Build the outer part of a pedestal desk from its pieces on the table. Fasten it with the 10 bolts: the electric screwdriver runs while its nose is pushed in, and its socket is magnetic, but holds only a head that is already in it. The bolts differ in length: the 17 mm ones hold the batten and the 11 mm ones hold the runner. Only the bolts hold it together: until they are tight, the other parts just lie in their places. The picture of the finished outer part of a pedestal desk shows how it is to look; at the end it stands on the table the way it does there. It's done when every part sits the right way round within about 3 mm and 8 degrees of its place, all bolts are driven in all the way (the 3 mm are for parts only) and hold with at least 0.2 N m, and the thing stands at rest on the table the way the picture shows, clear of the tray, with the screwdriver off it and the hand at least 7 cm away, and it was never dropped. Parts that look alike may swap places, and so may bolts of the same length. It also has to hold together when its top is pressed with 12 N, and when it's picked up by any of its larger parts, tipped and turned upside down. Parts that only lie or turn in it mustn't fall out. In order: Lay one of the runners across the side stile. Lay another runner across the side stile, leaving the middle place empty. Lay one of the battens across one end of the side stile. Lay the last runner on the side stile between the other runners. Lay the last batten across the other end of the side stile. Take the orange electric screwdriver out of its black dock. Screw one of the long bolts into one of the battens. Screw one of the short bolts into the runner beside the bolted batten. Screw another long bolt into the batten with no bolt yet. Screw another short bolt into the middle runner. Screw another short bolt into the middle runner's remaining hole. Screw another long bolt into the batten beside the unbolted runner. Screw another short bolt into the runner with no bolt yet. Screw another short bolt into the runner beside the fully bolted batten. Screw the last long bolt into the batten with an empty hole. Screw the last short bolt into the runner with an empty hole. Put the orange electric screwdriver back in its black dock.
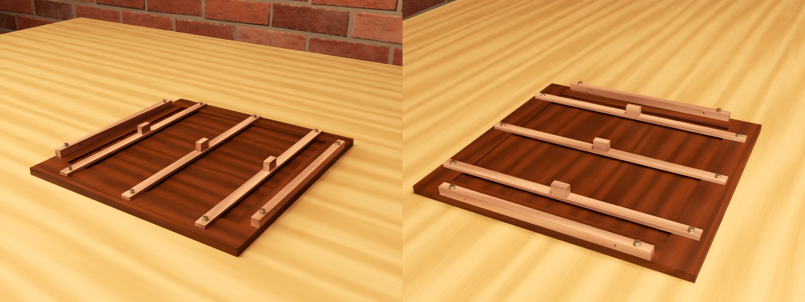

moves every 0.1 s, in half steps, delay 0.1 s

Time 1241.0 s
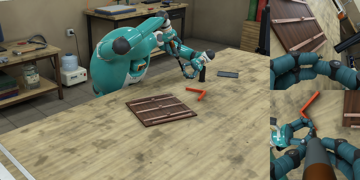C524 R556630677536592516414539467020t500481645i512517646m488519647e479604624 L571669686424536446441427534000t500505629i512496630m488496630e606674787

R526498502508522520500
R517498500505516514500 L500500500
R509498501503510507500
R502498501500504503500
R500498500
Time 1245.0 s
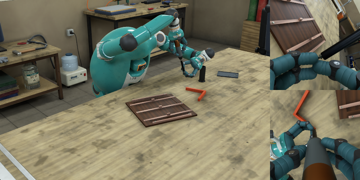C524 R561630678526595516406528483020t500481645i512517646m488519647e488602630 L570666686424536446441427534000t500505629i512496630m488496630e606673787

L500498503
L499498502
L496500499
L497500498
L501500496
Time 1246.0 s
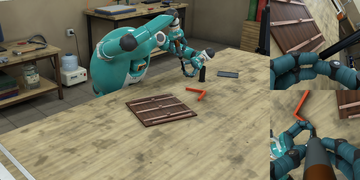C524 R561630678526595516406528483020t500481645i512517646m488519647e488602630 L570666686424536446441427534000t500506629i512496630m488496630e606672786

L496500499
R500498500502500501500
hold
L500502500
L502506501
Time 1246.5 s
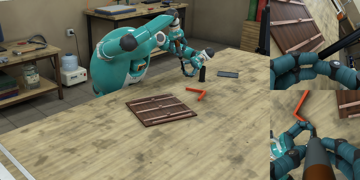C524 R561630678525595517405528483020t500481645i512517646m488519647e488602630 L569666686424536446441427534000t500506629i512496630m488496630e606672787

L503510502
L503512502
L503512502
L504512505
L504510501
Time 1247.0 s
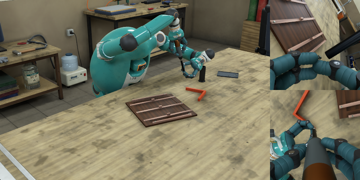C524 R561630678525595517405528483020t500481645i512517646m488519647e488602630 L570668686424536446441427534000t500506629i512496630m488496630e606673787

L504506495
L500502493
hold
hold
hold
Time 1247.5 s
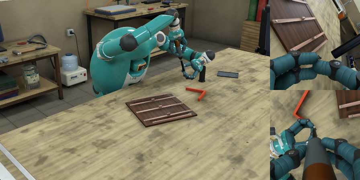C524 R561630678525595517405528483020t500481645i512517646m488519647e488602630 L571670686424536446441427534000t500506629i512496630m488496630e605674787

hold
hold
hold
hold
hold
hold
hold
hold
hold
hold
hold
hold
hold
hold
hold
hold
hold
hold
hold
Rm500485495
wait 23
Rt500518492
hold
hold
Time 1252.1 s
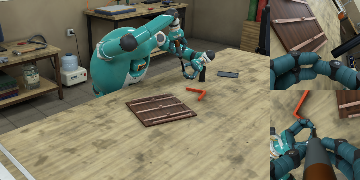C524 R561630678525595517405528483020t500481645i512517646m488519647e488602630 L571670686424536446441427534000t500506629i512496630m488496630e605674787

Rm500484494
hold
Rt500517493
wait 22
L502498501
L499490504
L500484507
L499484504
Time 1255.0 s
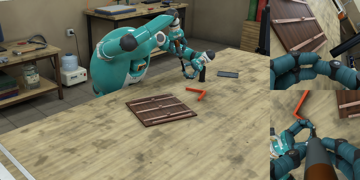C524 R561630678525595517405528483020t500481645i512517646m488520647e488602630 L571669686424536446441427534000t500506629i512496630m488496630e606674787

L497488500
L497492498
L498494499
L500494500
L497496500
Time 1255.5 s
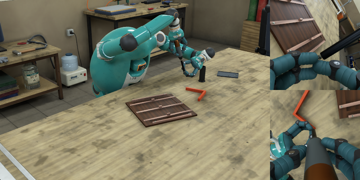C524 R561630678525595517405528483020t500481645i512517646m488520647e488602630 L570666686424536446441427534000t500506629i512496630m488496630e606672787

L496498499
L494498498
L498498496
R500500500 L504498495
L506498499
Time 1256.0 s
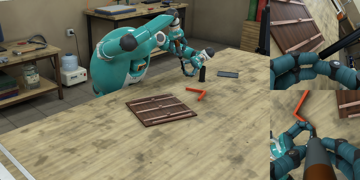C524 R561630678525595517405528483020t500481645i512517646m488520647e488602630 L570665686424536446441427534000t500505629i512495630m488496630e606672787

L505498504
L501498506
L496500505
L494500501
L495500496
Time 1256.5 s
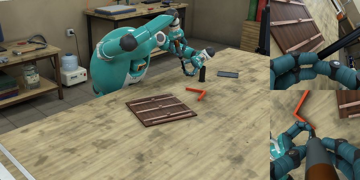C524 R561630678525595517406528483020t500481645i512517646m488520647e488602630 L570665687424536446441427534000t500505629i512496630m488496630e606672787

L498498496
L501498498
hold
hold
L502502501
L502506501
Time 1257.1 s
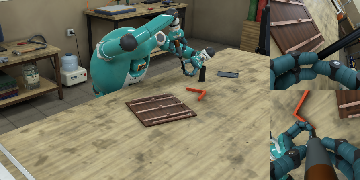C524 R561630678525595517406528483020t500481645i512517646m488520647e488602630 L570665686424536446441427534000t500505629i512496630m488496630e606672787

L504510501
L506512502
L505512504
L505510504
L503508500
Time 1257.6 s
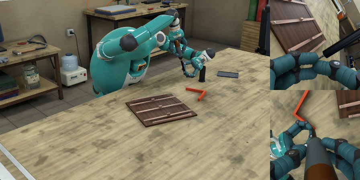C524 R561630678525595517406528483020t500481645i512517646m488520647e488602630 L571667687424536446441427534000t500505629i512496630m488496630e606673787

L501506496
hold
hold
hold
hold
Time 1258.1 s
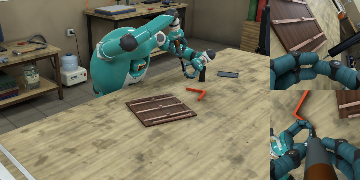C524 R561630678525595517405528483020t500481645i512517646m488520647e488602630 L571668686424536446441427534000t500505629i512496630m488496630e606674787

hold
hold
hold
hold
hold
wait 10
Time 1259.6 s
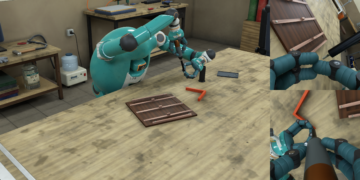C524 R561630678525595517405528483020t500481645i512517646m488520647e488602630 L571668686424536446441427534000t500505629i512496630m488496630e606674787

hold
hold
hold
hold
hold
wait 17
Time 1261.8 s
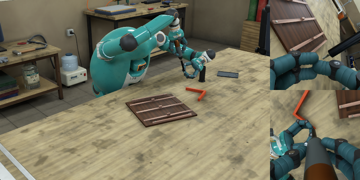C524 R561630678525595517405528483020t500481645i512517646m488520647e488602630 L571668686424536446441427534000t500505629i512496630m488496630e606674787

hold
hold
hold
hold
hold
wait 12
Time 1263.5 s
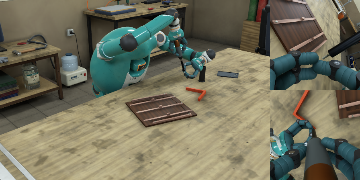C524 R561630678525595517405528483020t500481645i512517646m488520647e488602630 L571668686424536446441427534000t500505629i512496630m488496630e606674787

hold
hold
hold
hold
hold
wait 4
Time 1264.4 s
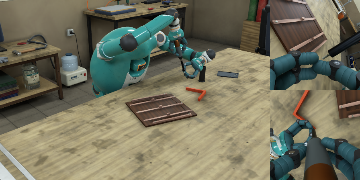C524 R561630678525595517405528483020t500481645i512517646m488520647e488602630 L571668686424536446441427534000t500505629i512496630m488496630e606674787

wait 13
Rm500483494
hold
hold
hold
hold
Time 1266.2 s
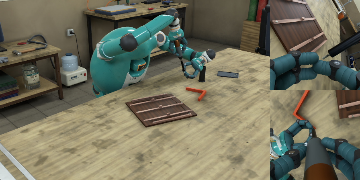C524 R561630678525595517405528483020t500481645i512517646m488519647e488602630 L571668686424536446441427534000t500505629i512496630m488496630e606674787

hold
hold
hold
hold
hold
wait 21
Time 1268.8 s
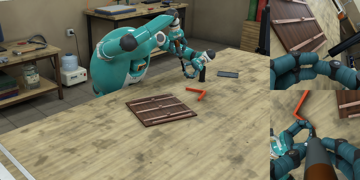C524 R561630678525595517405528483020t500481645i512517646m488519647e488602630 L571668686424536446441427534000t500505629i512496630m488496630e606674787

hold
hold
hold
hold
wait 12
R498496499 L505500504
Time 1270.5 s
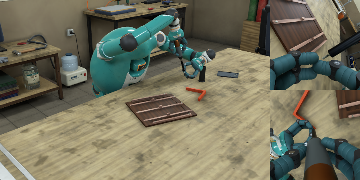C524 R561630678525595517405528483020t500481645i512517646m488519647e488602630 L571668686424536446441427534000t500505629i512496630m488496630e606674787

R498492496 L513498509
R499488492 L528496520504498498500
R499486487499500502500 L545496533511496495500
R499490477498500503500 L562498545519494491500
R503500465495500506500 L572500554525492489500e514440542
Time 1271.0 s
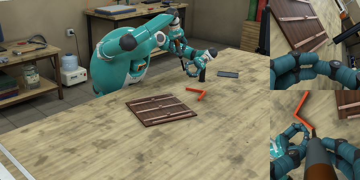C524 R560628676525595516405527483020t500481645i512517646m488519647e488601630 L578668690426540446439427530000t500505629i512496630m488496630e607671791

R507508456495500506500 L574500558529488487500
R514512451494500508500 L572500557529488487500
R517514446494500508500 L571500556529488487500
R517514446491500509500 L572502554531488485500
R515514442491500509500 L576504555531488485500
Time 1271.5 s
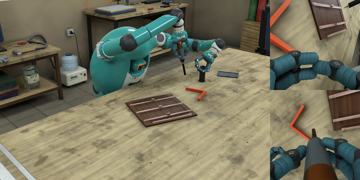C524 R563630664518598512404520482020t500481645i512517646m488519647e489602630 L598668706437561452429430505000t500505629i512496630m488496630e609654801

R514516443494500508500 L581504556531486485500
R516520445494500508500 L582506557531486485500
R514522446493500510500 L579510558529484484500
R514524446493502510500 L579514558527484483500t500500499i500499500m500500499
R513526448493500507500 L578518559527484483500t500502500i500497500m500498500
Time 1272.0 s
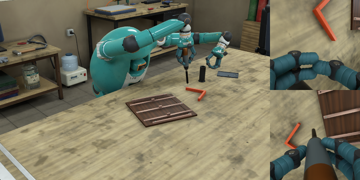C524 R567636648510599506402511481020t500481645i512517646m488519647e492604631 L620671722453581464421443476000t500505629i512496630m488496630e610642805

R512528447493500507500 L580520560526482482500t500504501i500495501m500496501
R510528448493500510500 L580522560525482479500t500505501i500495500m500495501
R512532449493500510500 L579526562525482479500
R515536452493500507500 L575528560524482480500t500501500i500499500m500499500
R516536455493500507500 L573528556522480479500t500501500i500499500m500499500
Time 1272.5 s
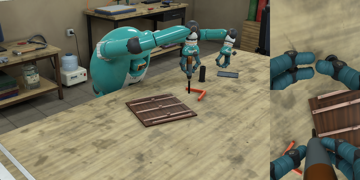C524 R570644633501600500402501480020t500481645i512517646m488519647e498607634 L643677739473594480419466452001t500510629i512491630m488491631e610636806

R515534459494500508500 L573528553522480479500
R511534471 L574528554522480479500
R507534487 L574528554521482478500
R501528498 L568526549520484480500
R497522500 L554524542519486481500
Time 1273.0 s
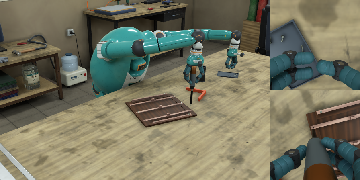C524 R573654624496600497402495480020t500481645i512517646m488519647e503612637 L664685754494600497426493433003t500511629i512491630m488491631e611636804

R500514500 L540516529513488485500
R500510500 L529510518509492491500
R500506500 L516506509505496496500
Rm500483493 L505502504
Rt500516493
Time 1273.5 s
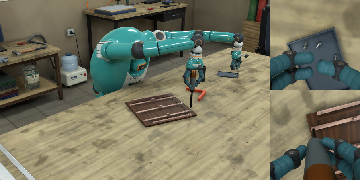C524 R573659624496600496402495480020t500481645i512517646m488519647e502614635 L674689762504600508433508426003t500511629i512491630m488490631e612637801

hold
hold
Rt500517493i500488496m500484494
hold
hold
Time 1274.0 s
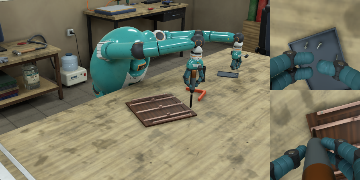C524 R573659624496600497402495480020t500481645i512517646m488519646e502614635 L674689762504600508433509426003t500511629i512491630m488490631e612637801

hold
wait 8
L500504500
L500510500
L502522501
L502536501498502499500
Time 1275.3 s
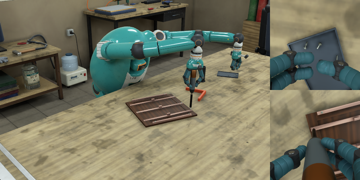C524 R573659624496600496402495480020t500481645i512517646m488519646e502614635 L674690762504600508433509426003t500511629i512491630m488490631e612638801

L500544500
L500536497
L500524497
L500516500500502500500
L500512500
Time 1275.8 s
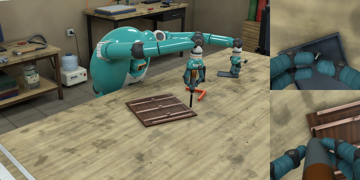C524 R573659624496600497402495480020t500481645i512517646m488519646e502614635 L675699761505600507432508427003t500511629i512491630m488490631e611641801

L500510500
L500508500
L500504500
hold
hold
Lt500501501
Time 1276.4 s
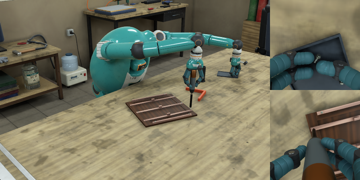C524 R573659624496600496402496480020t500481645i512517646m488519646e502614635 L675701761505600507432508428002t500510629i512491630m488490631e611642801

hold
hold
Lt500501502
hold
Lt500502502
hold
Lt500502502
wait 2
L499504502
hold
L499506502
Lt500496501i500505500m500505500
hold
Li500505500m500505500
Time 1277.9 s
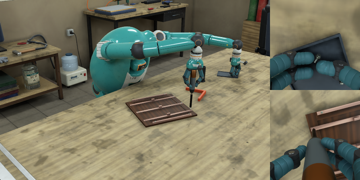C524 R573659624496600497402496480020t500481645i512517646m488519646e502614635 L674701761505600507432508428002t500510629i512491630m488491631e611642802

Lt500501500i500501499m500501499
Lt500499499i500502499m500502499
L499506502t500498498m500503498
Lt500497499i500503499
Lt500498500i500502500
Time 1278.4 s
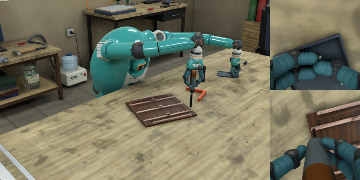C524 R573659624496600497402495480020t500481645i512517646m488519646e502614635 L674702761505600507432508428000t500506628i512495630m488496630e611642802

hold
Lm500501500
hold
hold
hold
Li500502499
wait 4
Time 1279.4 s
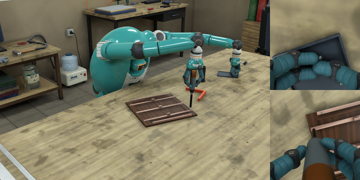C524 R573659624496600497402495480020t500481645i512517646m488519646e502614635 L674701761505600507432508428000t500506628i512496630m488496630e611642802

hold
hold
hold
hold
hold
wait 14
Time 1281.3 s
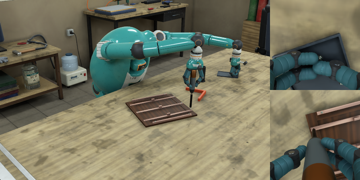C524 R573659624496600497402496480020t500481645i512517646m488519646e502614635 L674701761505600507432508428000t500506628i512496630m488496630e611642802

hold
hold
hold
hold
hold
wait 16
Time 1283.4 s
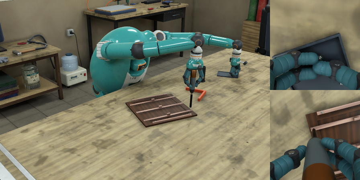C524 R573659624496600497402496480020t500481645i512517646m488519646e502614635 L674701761505600507432508428000t500506628i512496630m488496630e611642802

hold
hold
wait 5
Rm500485495
hold
hold
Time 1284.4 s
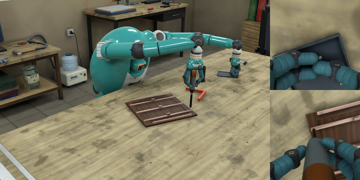C524 R573659624496600497402496480020t500481645i512517646m488519646e502614635 L674701761505600507432508428000t500506628i512496630m488496630e611642802

Rm500484494
hold
hold
hold
hold
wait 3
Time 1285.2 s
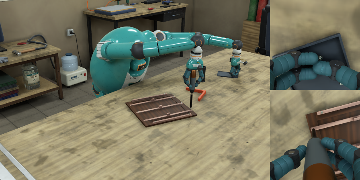C524 R573659624496600497402496480020t500481645i512517646m488519647e502614635 L674701761505600507432508428000t500506628i512496630m488496630e611642802

hold
R499498502
R499500502
R497502500498500499500
R499506502
R502506501
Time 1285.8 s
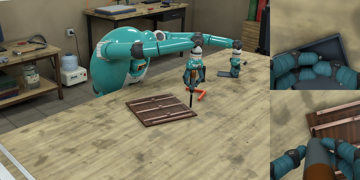C524 R572659624496600496402496480020t500481645i512517646m488519647e501614635 L674701761505600507432508428000t500506628i512496630m488496630e611642802

R502508501
R500508500
R500506500
hold
hold
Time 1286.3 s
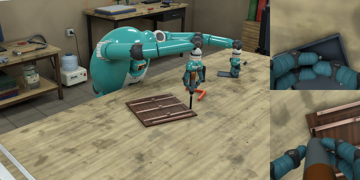C524 R572662624497600496402496480020t500481645i512517646m488519647e501615634 L674701761505600507432508428000t500506628i512496630m488496630e611642802

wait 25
R500500500
R500502500
R500504500
R500504500
R500504500
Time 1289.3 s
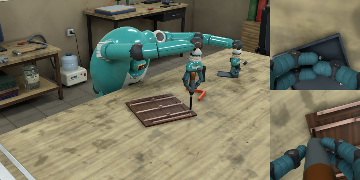C524 R572662624497600496402496480020t500481645i512517646m488519647e501616634 L674701761505600507432508428000t500506628i512496630m488496630e611642802

hold
hold
R502502501
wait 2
Rt500518492i500487495
R500504500t500523489i500483493m500480492
R500508500
R500510500
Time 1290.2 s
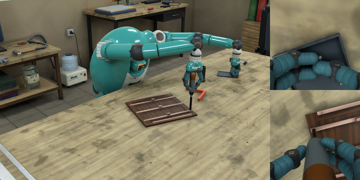C524 R572663625497600496402496480020t500481645i512517646m488519646e501616634 L674701761505600507432508428000t500506628i512496630m488496630e611642802

R500510500
R500510500
R500510500i500483494
R501510498
R501512498
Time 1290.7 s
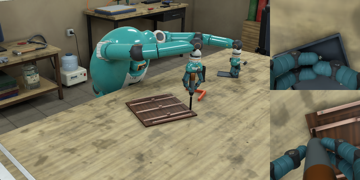C524 R572663625497600496402496481019t500481644i512517646m488519646e501616633 L674701761505600507432508428000t500506628i512496630m488496630e611642802

R501512498
R501512498
hold
R502512501
hold
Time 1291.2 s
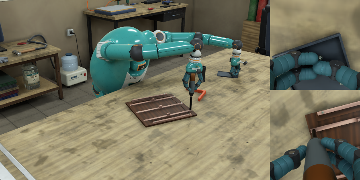C524 R572664624497600496402496481019t500482644i512517646m488519646e501617633 L674701761505600507432508428000t500506628i512496630m488496630e611642802

R500512500
hold
R501512498
R501512498
hold
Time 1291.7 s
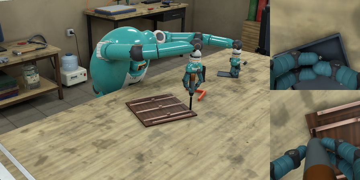C524 R572664625497600496402496481019t500482644i512517646m488519646e501617633 L674701761505600507432508428000t500506628i512496630m488496630e611642802

hold
hold
R501512498 L500502503
L500492503
R500514500 L498480499
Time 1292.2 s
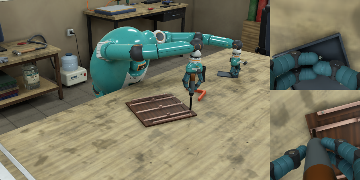C524 R572664625497600496402496481019t500482644i512517646m488519646e501617633 L674701762505600507432508428000t500506628i512496630m488496630e611642802

L492464494499502502500t500499500i500500501
L482456487495504504500
L467458474491508509500m500501500
L454466462488512513500i500501500
R501512498 L447470457484514515500
